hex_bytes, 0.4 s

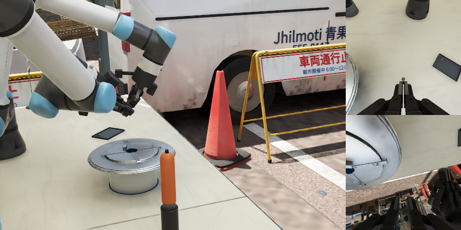R -157 350 1217, 60 67 43, -34 -28 90, 15. L -169 398 1362, -50 87 -3, -12 -4 99, 2. Camera 557, -1 30 95, 100 4 0

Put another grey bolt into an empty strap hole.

8539F780D69B6BA8E4D2E7CB5005D263E98734AFFF
